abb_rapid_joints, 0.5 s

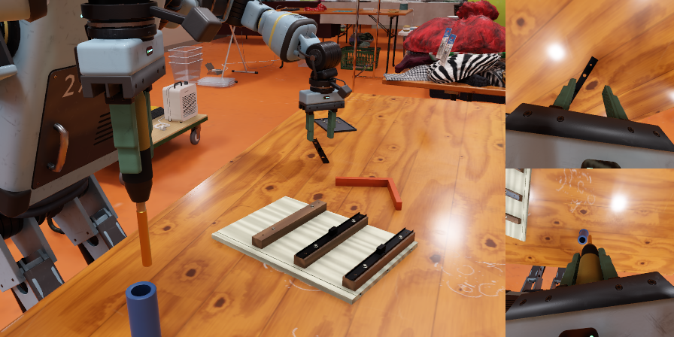R joints 131 65 -94 120 -77 97 37, 409 -307 297, 0 0 -100, 31 -95 0, 32. L joints 63 88 -63 106 -98 69 -27, 370 517 67, 0 0 -100, -72 -70 0, 50. Torso joints 438. Base. Camera 719 -698 471, -38 85 -37, 91 41 -2
T_ROB_R: MoveAbsJ [131.2,65.3,-94.3,120.4,-77.0,96.5,37.2], vmax, fine, tool0;
T_ROB_R: g_MoveTo 32.0;
T_ROB_L: MoveAbsJ [62.9,87.6,-62.5,105.7,-98.3,68.9,-26.5], vmax, fine, tool0;
T_ROB_L: g_MoveTo 49.5;
Set_torso [437.9];
Set_base [0.0,0.0,0.0];

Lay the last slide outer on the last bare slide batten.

T_ROB_R: MoveAbsJ [131.3,65.3,-94.2,120.3,-76.9,96.6,37.2], vmax, fine, tool0;
T_ROB_R: g_MoveTo 0.0;
T_ROB_L: MoveAbsJ [60.1,92.2,-63.7,99.5,-92.6,63.5,-53.4], vmax, fine, tool0;
